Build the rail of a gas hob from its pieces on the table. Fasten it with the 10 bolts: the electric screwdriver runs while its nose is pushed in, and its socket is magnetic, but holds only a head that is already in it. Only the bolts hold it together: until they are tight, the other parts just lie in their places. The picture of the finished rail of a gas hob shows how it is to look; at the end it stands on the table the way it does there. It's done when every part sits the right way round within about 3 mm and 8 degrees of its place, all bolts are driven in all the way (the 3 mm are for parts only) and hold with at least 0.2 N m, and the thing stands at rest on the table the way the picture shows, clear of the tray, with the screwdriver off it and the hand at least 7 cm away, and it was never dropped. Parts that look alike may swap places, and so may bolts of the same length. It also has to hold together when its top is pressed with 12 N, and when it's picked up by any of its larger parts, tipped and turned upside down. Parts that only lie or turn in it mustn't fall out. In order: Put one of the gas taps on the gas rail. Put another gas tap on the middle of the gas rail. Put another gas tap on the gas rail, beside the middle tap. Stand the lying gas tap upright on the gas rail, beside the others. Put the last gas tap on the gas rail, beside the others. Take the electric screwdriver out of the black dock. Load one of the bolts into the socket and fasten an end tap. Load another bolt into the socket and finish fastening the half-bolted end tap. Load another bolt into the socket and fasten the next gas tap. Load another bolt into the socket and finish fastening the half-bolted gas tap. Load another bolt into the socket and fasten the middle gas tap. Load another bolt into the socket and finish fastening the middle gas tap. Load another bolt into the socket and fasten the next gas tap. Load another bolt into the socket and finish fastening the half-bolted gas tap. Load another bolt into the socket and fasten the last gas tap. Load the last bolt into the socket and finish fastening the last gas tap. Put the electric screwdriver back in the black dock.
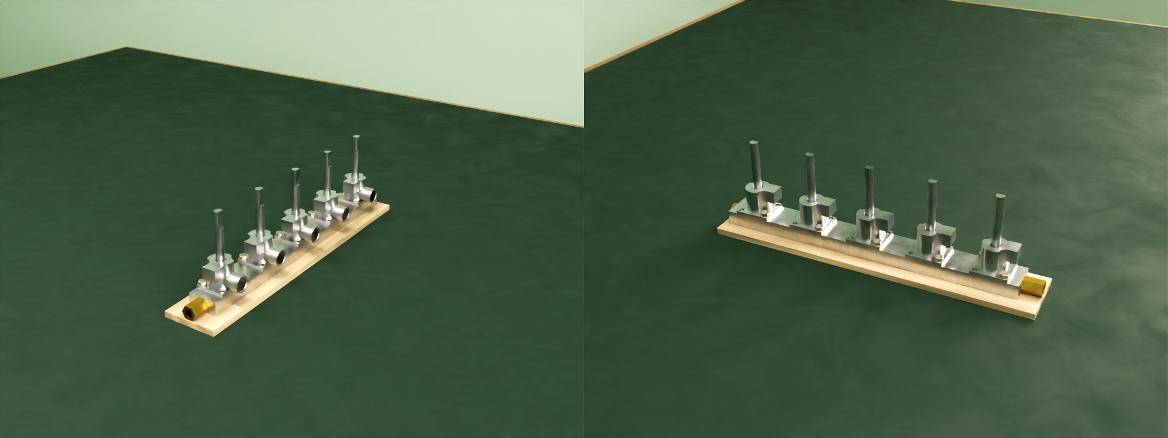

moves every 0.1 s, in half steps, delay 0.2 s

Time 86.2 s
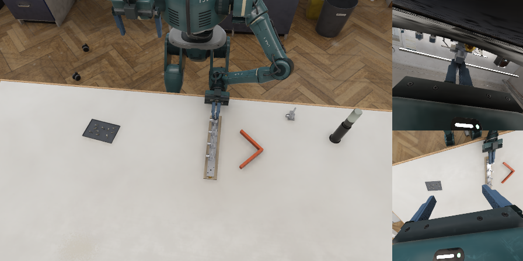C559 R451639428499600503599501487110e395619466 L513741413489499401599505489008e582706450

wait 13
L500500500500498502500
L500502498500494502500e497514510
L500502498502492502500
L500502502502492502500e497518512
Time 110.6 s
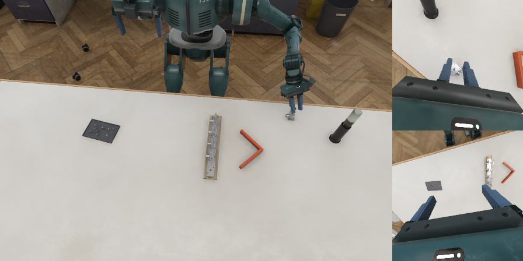C559 R451639428499600503599501487110e395619466 L600742420521583449408500461026e605710521

L500516500
hold
L500500500
L500500500500500500474
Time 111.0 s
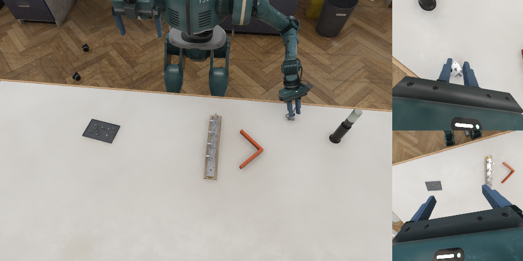C559 R451639428499600503599501487110e395619466 L600749420521583449407500462026e603712523

hold
hold
hold
hold
hold
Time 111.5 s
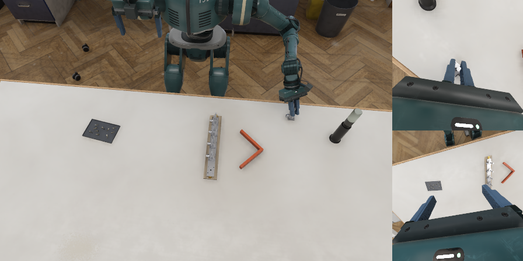C559 R451639428499600503599501487110e395619466 L600749420521583449407500462012e603712523

L500496500
L500482498e508490497
L500468498
L500464500
L500468502
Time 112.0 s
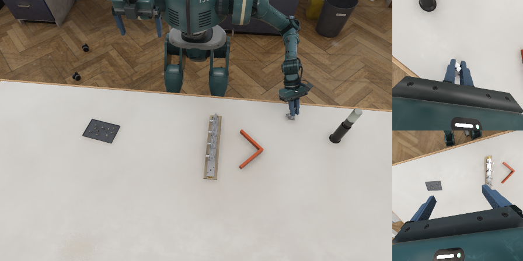C559 R451639428499600503599501487110e395619466 L600747420521583448407500462012e604711523

L500480500
L500494500
hold
hold
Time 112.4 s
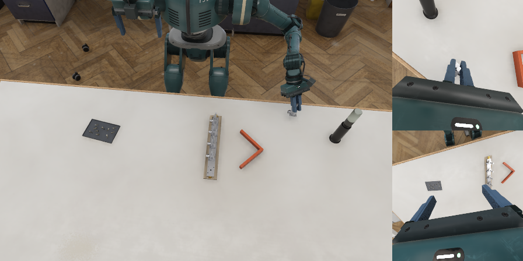C559 R451639428499600503599501487110e395619466 L600741420521583449407500462012e606709521

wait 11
L498492496
L489476491
L472464481
L448466464
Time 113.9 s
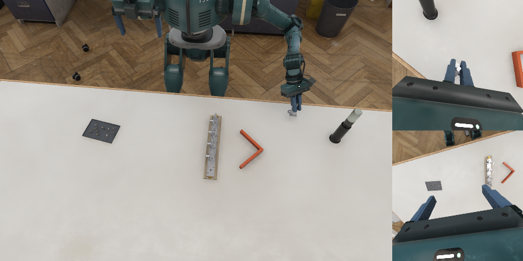C559 R451639428499600503599501487110e395619466 L599739419521583449407500462012e606709520

L432474451
L423484446
L419494445498500500500
L419500445
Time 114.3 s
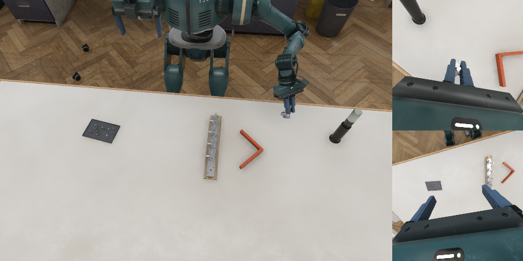C559 R451639428499600503599501487110e395619466 L588733411522583449408501462012e609707508

L419502445500500500500
L417500443
L417498441
L417498443
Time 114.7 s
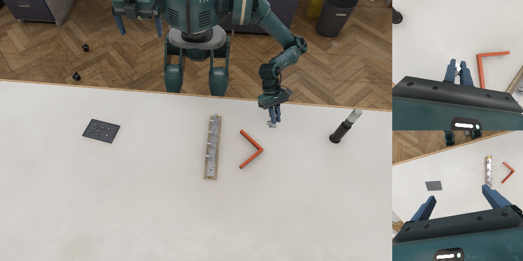C559 R451639428499600503599501487110e395619466 L571733399523583449408501461012e604711487

L417498443
L415498443
L417500445
L417500443
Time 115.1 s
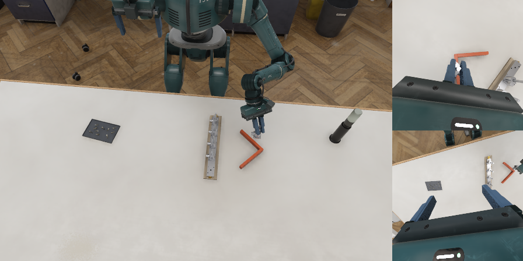C559 R451639428499600503599501487110e395619466 L553733386523583449408501461012e589717469

L421498445498498500500
L419498447
L419498447
L419500445
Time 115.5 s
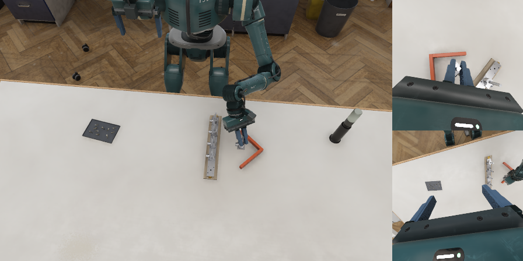C559 R451639428499600503599501487110e395619466 L535733373523583449408501460012e572718455

L417500443
L419500445
L426506448
L441516460
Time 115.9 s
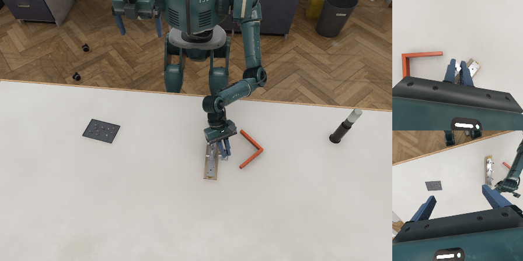C559 R451639428499600503599501487110e395619466 L515733359524583449408501460012e549711443

L459524473
L480530486
L496532496500500500500
L502532500
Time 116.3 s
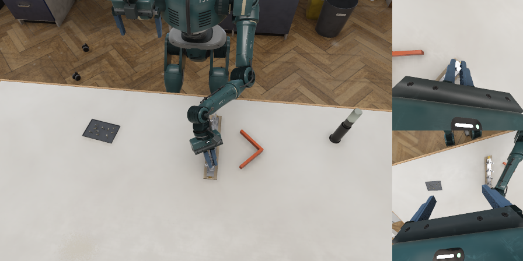C559 R451639428499600503599501487110e395619466 L505736353523583449408501460012e540707440

L502524502
L500512502
hold
L500500500
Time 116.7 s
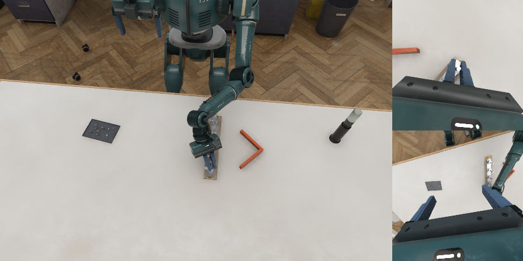C559 R451639428499600503599501487110e395619466 L505742353524583449408501460012e539709441

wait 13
L500502500
L500506500
L500506500
L500506500
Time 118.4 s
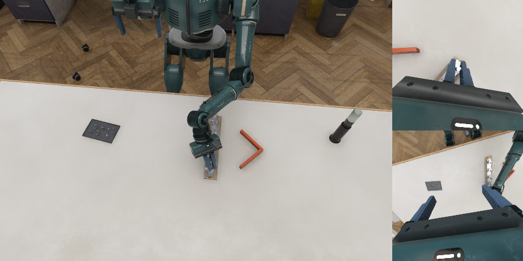C559 R451639428499600503599501487110e395619466 L505743353523583449408501460012e539708441

hold
L500504502
hold
L500504500
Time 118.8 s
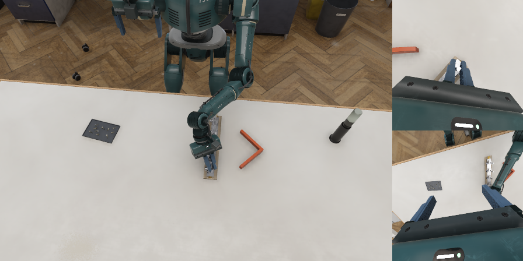C559 R451639428499600503599501487110e395619466 L505744353524583449408501460012e539709441

hold
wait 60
L500504500500500500515
L500504500500500500510
hold
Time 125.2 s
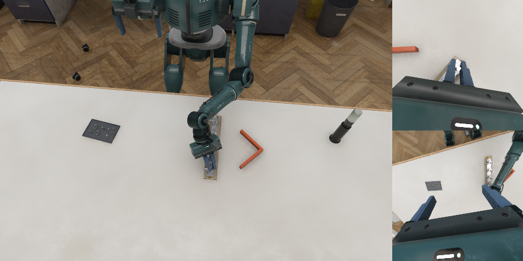C559 R451639428499600503599501487110e395619466 L505744353524583449408501460012e539709441

hold
hold
L500486500e507494493
L500468500500500500534
L502448500
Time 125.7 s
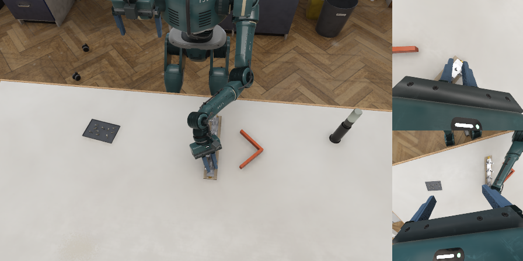C559 R451639428499600503599501487110e395619466 L505745353524583449408501460022e539709441

L502438500
L519436504502504502500
L542442511504510502500
L564456517506514501500
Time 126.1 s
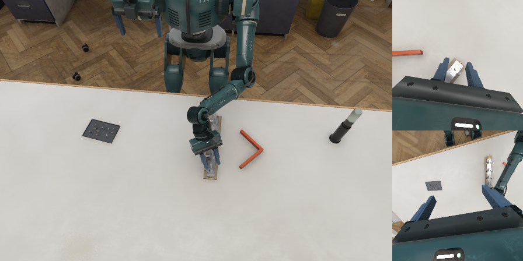C559 R451639428499600503599501487110e396620466 L506734353523582449408501460045e540706439

L581472521506516503500
L589480522506518503500
L589482524508518501500e583502519
L589480524508516501500
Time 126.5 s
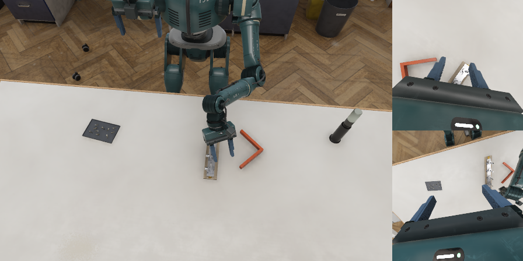C559 R451639428500600503599501487110e396620466 L521724358515585450404500471056e558708441

L589482524506516501500
L589482524506516501500
L587484524508516501500
L587484524508516499500
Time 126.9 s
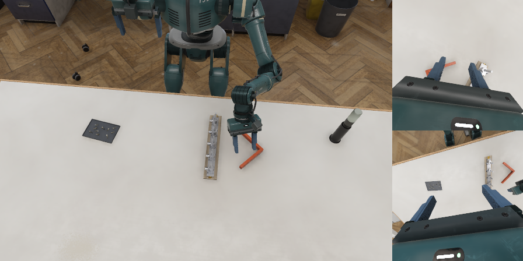C559 R451639428500600503599501487110e395619466 L538720363509587452402501483056e571708445

L587482524506516499500
L590482526508516501500
L590482526508516501500
L592482526508516499500
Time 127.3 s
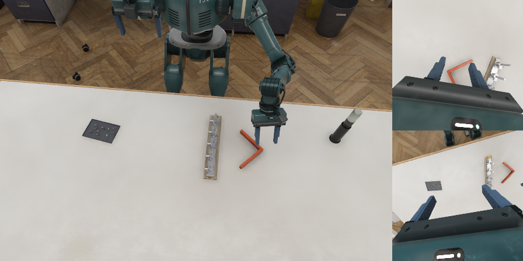C559 R451639428500600503599501487110e395619466 L557716368503590456400501495056e585705452

L589482524506516499500
L591482524506516499500
L589482524508516499500
L589480524508516499500
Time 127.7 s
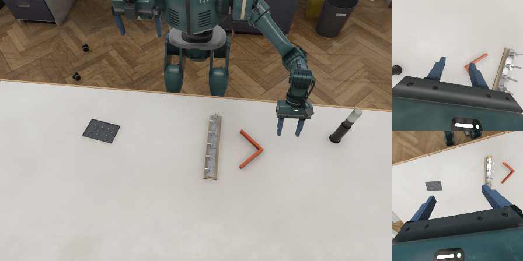C559 R451639428500600503599501487110e395619466 L577712374497592460400500508056e596701459

L591480524506516499500
L589480524506516497500
L587480524508516497500
L589480524508516497500
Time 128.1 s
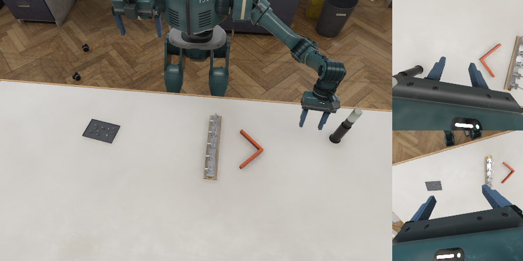C559 R451639428500600503599501487110e395619466 L597707380493594466402500521056e604694464

L589482524506516497500
L590482526506516497500
L588482526508516497500
L588482526508516497500
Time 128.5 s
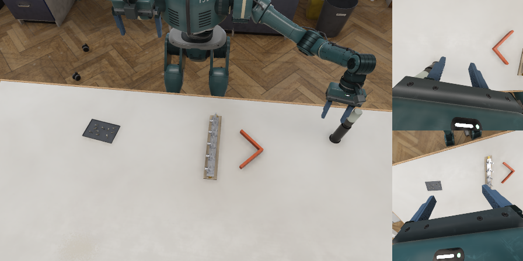C559 R451639428500600503599501487110e395619466 L617703386490595471406500533056e609686466

L585484522506516495500
L566496517504512496500
L535514510
L514518502502502498500
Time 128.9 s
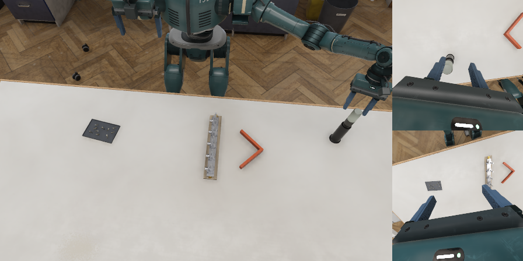C559 R451639428499600503599501487110e395619466 L636699391488597477410500545056e610676463

hold
hold
hold
hold
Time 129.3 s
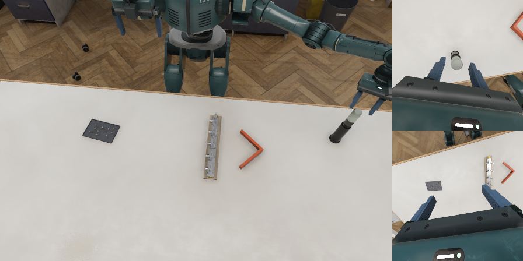C559 R451639428499600503599501487110e395619466 L641701393488597479412500547056e610675462

hold
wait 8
L500512502
L500530502
L500544502
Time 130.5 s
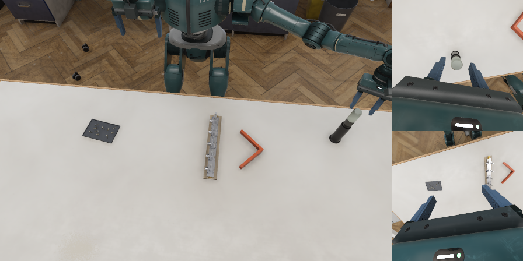C559 R451639428499600503599501487110e395619466 L641701393489597479412500547056e610675462

L500550500
L500548500
L498544500
L500538500
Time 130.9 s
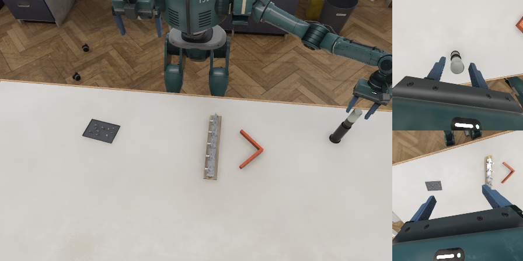C559 R451639428499600503599501487110e395619466 L641710393489597479412500547056e610679465

L500536500
L500532500
L500526500
L500516500
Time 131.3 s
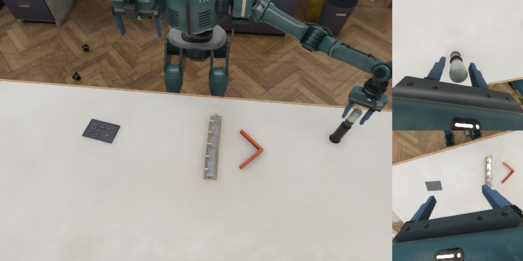C559 R451639428499600503599501487110e395619466 L641719393489597479412500547056e611683467

hold
hold
L500500500500500500460
L500500500500500500460
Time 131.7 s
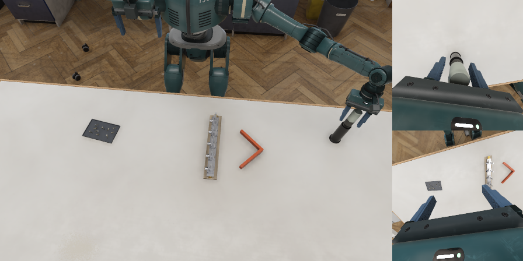C559 R451639428499600503599501487110e395619466 L641722393489597479412500547056e610684467

L500500500500500500460
L500500500500500500460
L500500500500500500462
hold
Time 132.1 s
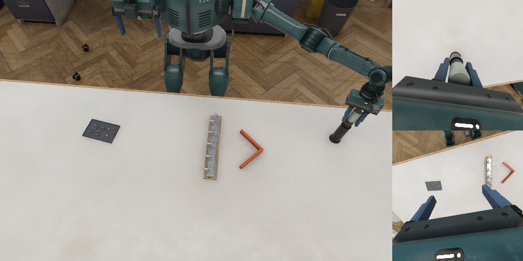C559 R451639428499600503599501487110e395619466 L641722393489597479412500547033e610684467

hold
L500486500
L500466500
L500442500
L500428500
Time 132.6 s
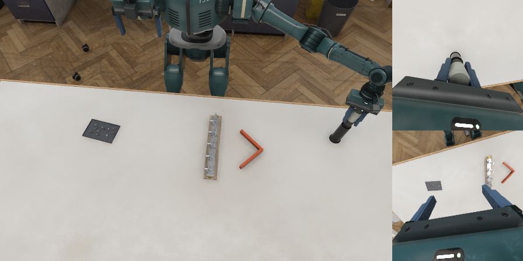C559 R451639428499600503599501487110e395619466 L641722393489597479412500547032e610684467

L500420500
L500420500
L500422500
L498426500
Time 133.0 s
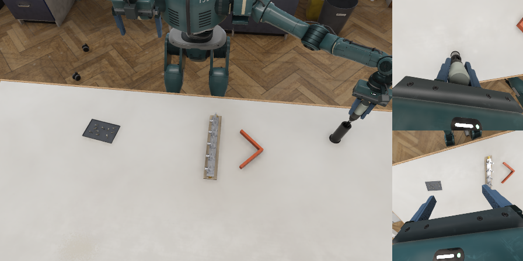C559 R451639428499600503599501487110e396619466 L641707393489597479412500547032e610678464

L498440502
L500460502
L500478500
L498492498
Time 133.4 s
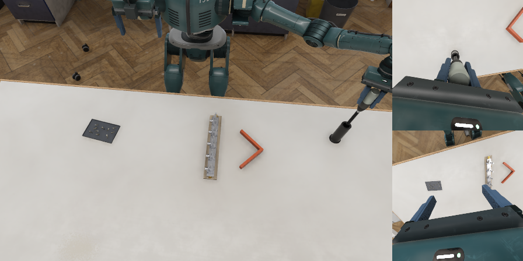C559 R451639428499600503599501487110e396619466 L641692393489597479412500547032e609670460

hold
L500498500
hold
hold
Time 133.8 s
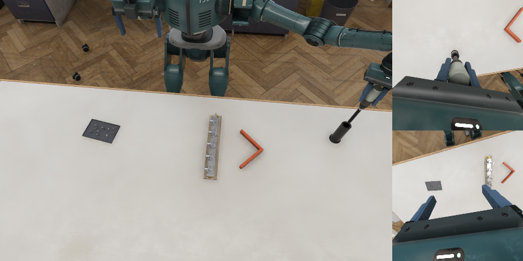C559 R451639428499600503599501487110e395619466 L641689393489597479412500547032e608668459

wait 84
R496504498500502500460 L494498501
R483520496498510500460e481502510 L476498501
R469540493496518500460 L454498501
R454558489494526501460 L430496502e518532532
R444572484494534501460e448532520 L414496504e525520543
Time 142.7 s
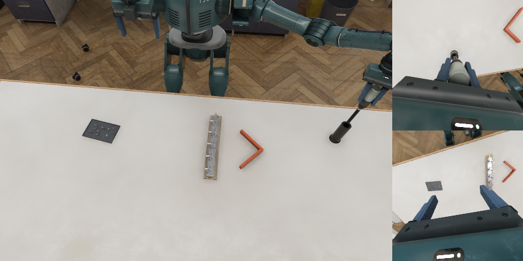C559 R450641427499600502599501483097e394620466 L639690393489597479412500547032e609670460

R436576485494536503460 L406498505e523504542
R436574487494536503460e446530522 L404496503498500502500e520490536
R436580485494536503460 L404500505
R438578483494536503460 L404498503e503502506
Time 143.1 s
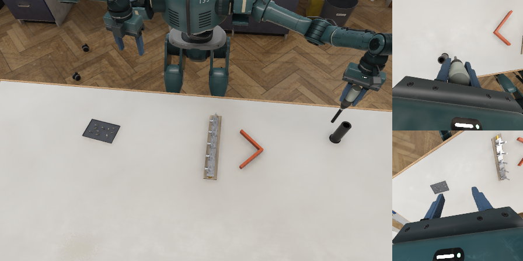C559 R439655424498600498592501461061e383626471 L621689393490597479412501547032e613674468

R436578485494536505467 L406498503
R436578485494536505500 L404496503e495500491
R438576485494536505500 L404496503
R438576485494536505500 L406496503e490500479
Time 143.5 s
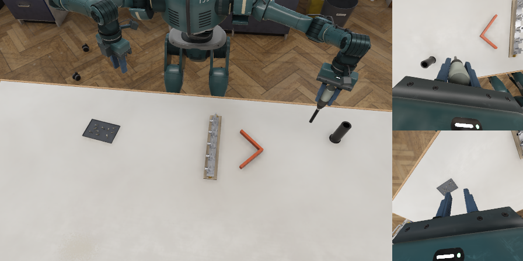C559 R423675420494600495575501434020e372637476 L598689394489597479412500547032e614674470

R436578485496536504500e480530516 L405498501e487496473
R436576487496536504500 L405496501
R438574487497536506500 L406496503e480496466
R438578487497536506500 L408496503
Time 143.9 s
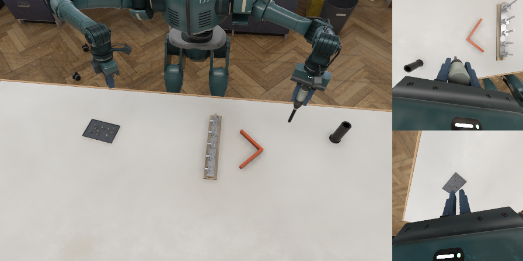C559 R411690416490599494557501418009e368643479 L580689395489597479412500547032e612674466

R438576487497536506500 L407494501e473488461
R438576487497536506500 L403496501
R438576487497536506500 L405496501e467484459
R438576487499536508500 L408500503
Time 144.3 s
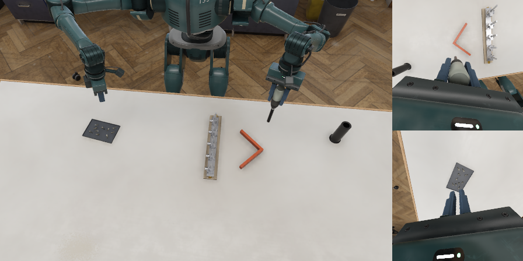C559 R397707413484599496532501405009e365649480 L559689395489597479412500547032e606674457

R436574487499536508500 L406496503e461478458
R438574489499536506500 L406498503
R438576489499536506500 L404496503e446486454
R440576489499534506500 L406498503e447478458
